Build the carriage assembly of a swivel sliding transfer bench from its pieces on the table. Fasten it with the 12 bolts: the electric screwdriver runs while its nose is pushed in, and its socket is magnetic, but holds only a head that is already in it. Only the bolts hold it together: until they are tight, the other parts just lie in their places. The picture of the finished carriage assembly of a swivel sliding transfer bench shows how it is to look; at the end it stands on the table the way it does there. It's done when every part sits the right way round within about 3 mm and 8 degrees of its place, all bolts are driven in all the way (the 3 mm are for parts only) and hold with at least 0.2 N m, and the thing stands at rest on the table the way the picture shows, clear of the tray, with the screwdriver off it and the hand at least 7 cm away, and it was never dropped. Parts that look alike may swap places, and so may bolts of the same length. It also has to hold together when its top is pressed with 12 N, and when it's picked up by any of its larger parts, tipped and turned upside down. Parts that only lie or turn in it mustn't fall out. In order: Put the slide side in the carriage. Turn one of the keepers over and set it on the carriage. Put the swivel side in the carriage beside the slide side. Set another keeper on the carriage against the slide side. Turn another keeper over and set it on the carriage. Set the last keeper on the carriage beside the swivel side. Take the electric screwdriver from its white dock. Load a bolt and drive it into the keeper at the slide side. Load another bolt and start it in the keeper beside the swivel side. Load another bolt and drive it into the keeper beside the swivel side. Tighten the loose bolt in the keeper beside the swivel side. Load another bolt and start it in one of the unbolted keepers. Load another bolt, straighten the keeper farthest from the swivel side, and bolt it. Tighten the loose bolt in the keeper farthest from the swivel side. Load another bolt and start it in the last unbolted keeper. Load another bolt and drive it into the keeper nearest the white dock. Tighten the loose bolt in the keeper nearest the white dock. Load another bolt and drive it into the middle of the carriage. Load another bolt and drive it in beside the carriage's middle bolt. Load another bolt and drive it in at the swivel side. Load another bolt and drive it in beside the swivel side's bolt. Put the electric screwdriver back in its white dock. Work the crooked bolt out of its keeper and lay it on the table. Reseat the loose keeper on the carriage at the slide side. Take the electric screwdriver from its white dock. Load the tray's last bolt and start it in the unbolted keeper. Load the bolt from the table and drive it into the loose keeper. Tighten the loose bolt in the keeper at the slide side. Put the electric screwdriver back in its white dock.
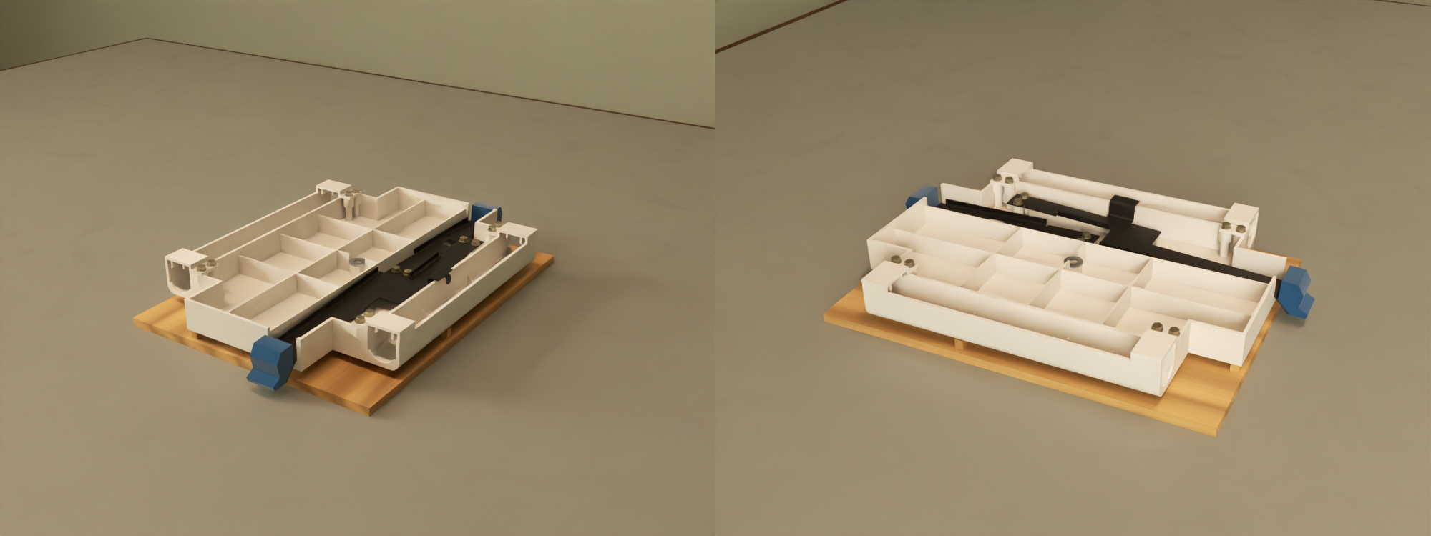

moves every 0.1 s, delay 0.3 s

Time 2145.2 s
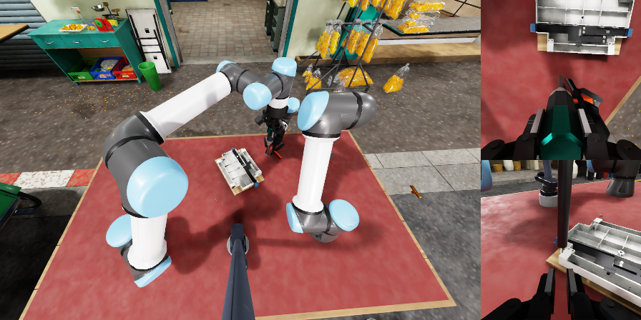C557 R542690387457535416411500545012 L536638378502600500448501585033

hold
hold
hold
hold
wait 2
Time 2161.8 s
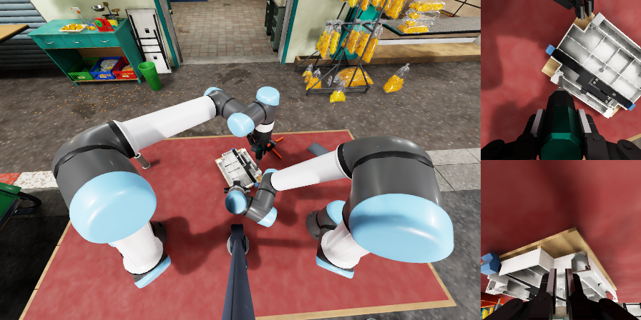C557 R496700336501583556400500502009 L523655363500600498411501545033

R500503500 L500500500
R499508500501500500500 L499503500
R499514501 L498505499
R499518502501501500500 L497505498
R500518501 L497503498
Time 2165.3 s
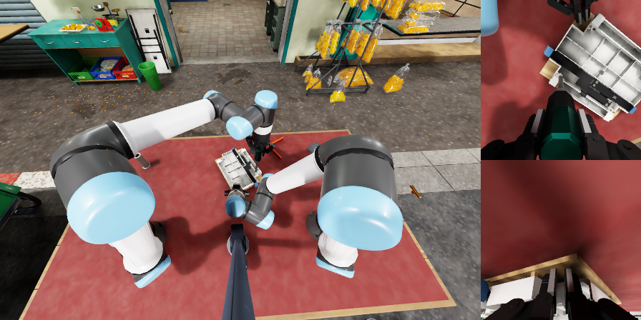C557 R496709337502582558400500503008 L522658363500600498411501545033

L500502500
L500502500
L500501500
L500502500
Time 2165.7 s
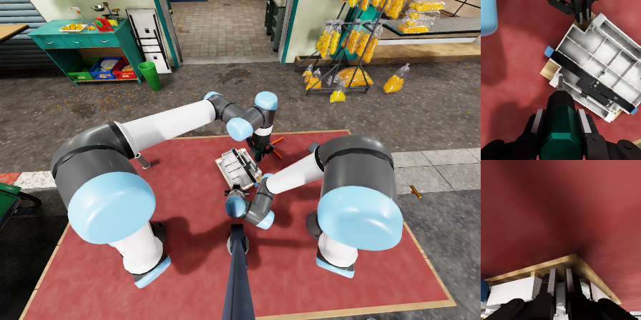C557 R496709337502582558400500503008 L522659363500600498411501545033

hold
L501503500
hold
L500502500
L499501500
L498501500
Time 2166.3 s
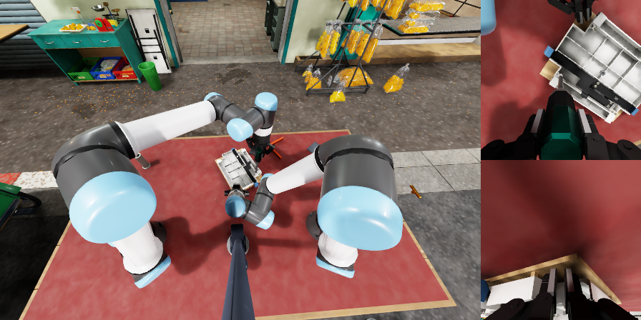C557 R496709337502582558400500503008 L522660363500600498411501545033

hold
L499502499
L500502499
L501501499
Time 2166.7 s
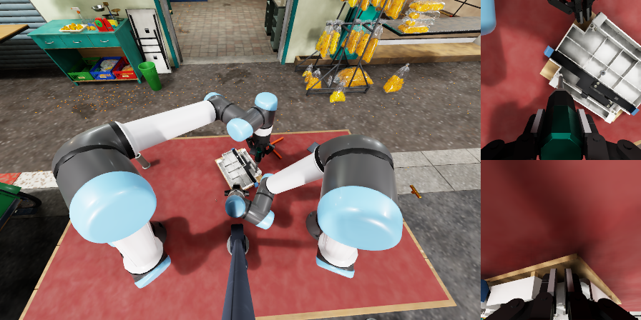C557 R496709337502582558400500503008 L522659363501600498411501545033

hold
L501502500
L501502501
L500502501
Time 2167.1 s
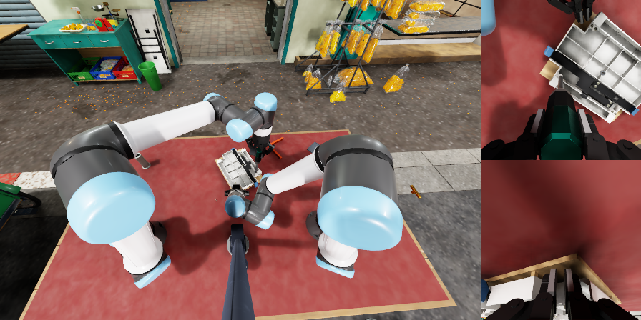C557 R496709337502582558400500503008 L522659363500600499411501545033

L499501501
hold
hold
hold
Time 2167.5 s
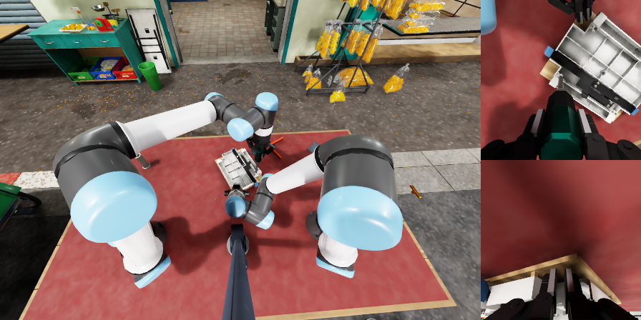C557 R496709337502582558400500503008 L522659363500600498411501545033

hold
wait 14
L499501499
hold
L499502499
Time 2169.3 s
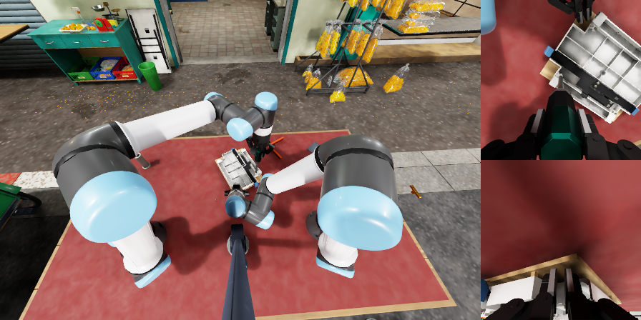C557 R496709337502582558400500503008 L522659363500600498411501545033

hold
L500501499
L501501500
hold
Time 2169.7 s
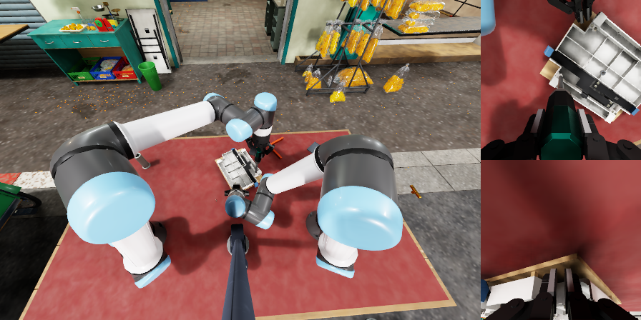C557 R496709337502582558400500503008 L522659363501600499411501545033

L500502501
L499501501
hold
L499501500
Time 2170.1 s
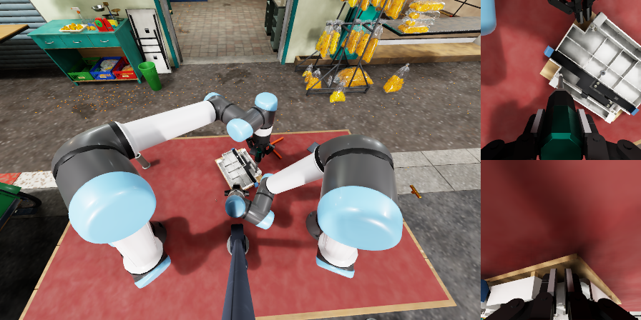C557 R496709337502582558400500503008 L522659363500600498411501545033

hold
L499501499
L500501499
L501501499
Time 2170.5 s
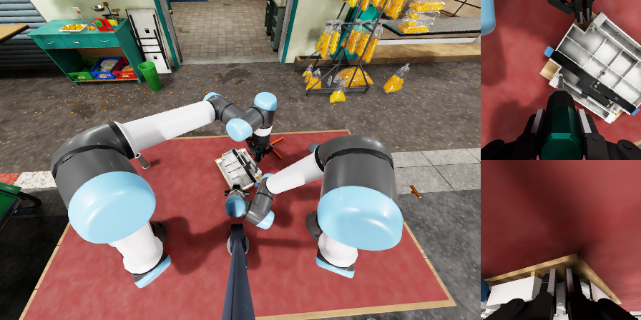C557 R496709337502582558400500503008 L522659363501600498411502545033

L502501500
L501501501
L501501501
hold
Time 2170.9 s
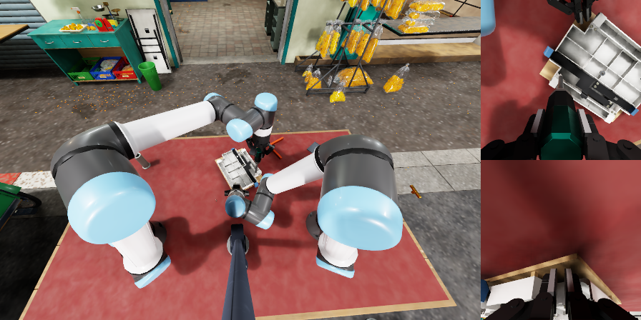C557 R496709337502582558400500503008 L522659363500600498411500545033

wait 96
L500501500
hold
hold
L500500500
hold
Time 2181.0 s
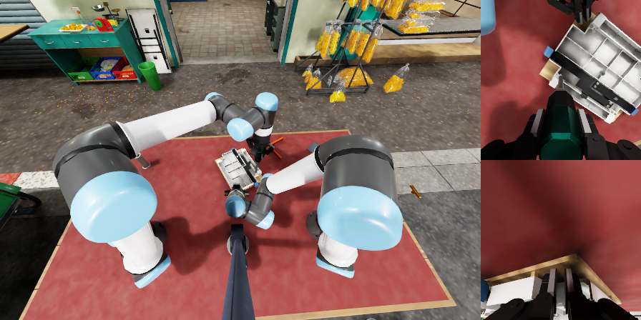C557 R496709337502582558400500503008 L522659363500600498411501545033

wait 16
L500501500
L499501500
hold
hold
hold
hold
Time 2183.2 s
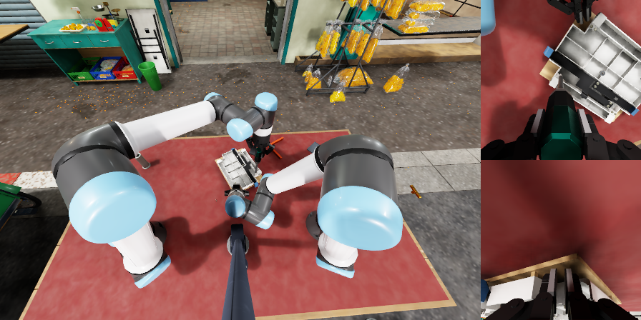C557 R496709337502582558400500503008 L522659363500600498411501545033

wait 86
L500502500
L500503500
L500504500
hold
L500503500
hold
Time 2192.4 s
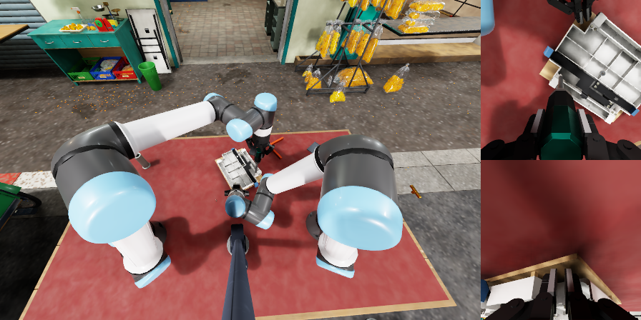C557 R496709337502582558400500503008 L522660363500600498411501545033

L500504501
hold
L500503500
hold
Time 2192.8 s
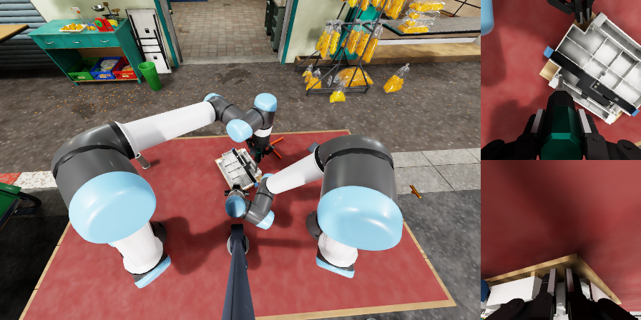C557 R496709337502582558400500503008 L522660363500600498411501545033

hold
hold
hold
L500502500
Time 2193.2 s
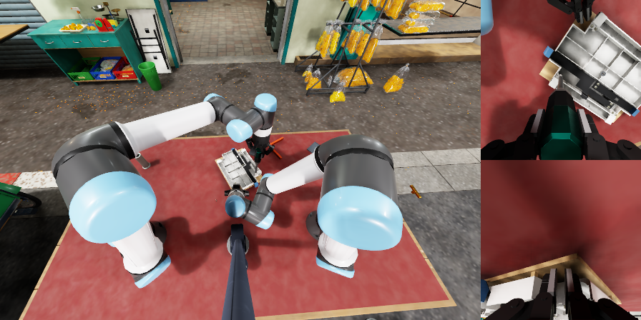C557 R496709337502582558400500503008 L522660363500600498411501545033

L500500501
L500498501
hold
hold
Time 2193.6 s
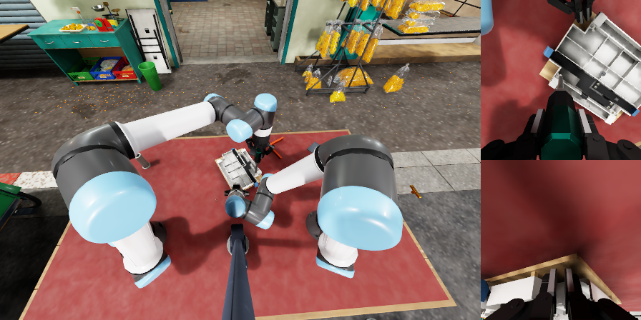C557 R496709337502582558400500503008 L522660363500600498411501545033

hold
hold
hold
hold
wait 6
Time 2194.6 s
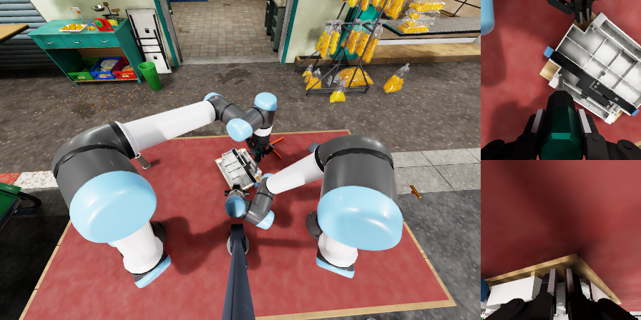C557 R496709337502582558400500503008 L522660363500600498411501545033

hold
hold
hold
hold
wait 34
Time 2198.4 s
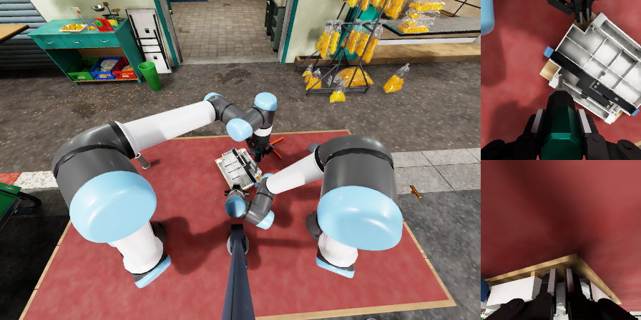C557 R496709337502582558400500503008 L522660363500600498411501545033

hold
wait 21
L500499500
L500495500
L499488500
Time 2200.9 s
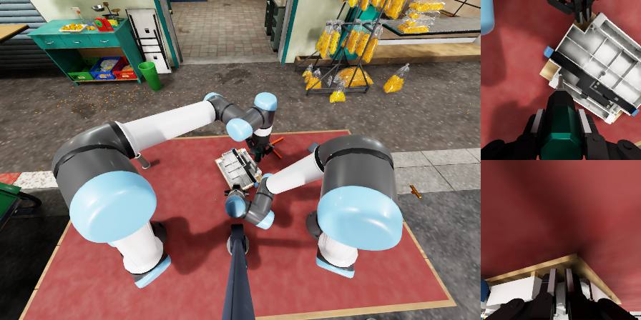C557 R496709337502582558400500503008 L522660363500600498411501545033

L500477501
L502470502
L506469507
R501500500 L511472513
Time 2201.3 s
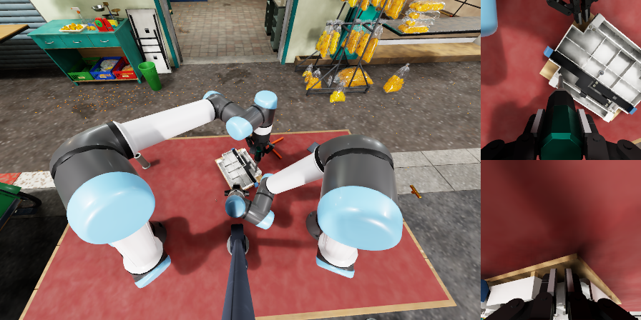C557 R496709337502582558400500503008 L522653363500600498411501545033

R501495500 L520479523
R501489500 L527484532
R500477500 L528489534
R499466500500499500500 L526491531
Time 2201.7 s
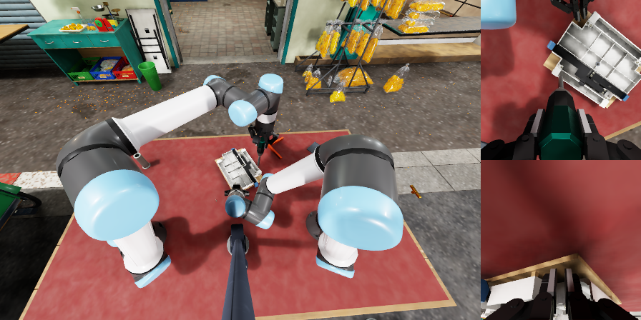C557 R496709337502582557400500503008 L527643369500600498411501545033

R493465498497497499500 L519493523
R486470495494494498500 L512496515
R480481493491490498500 L506497508
R475494491488488498500
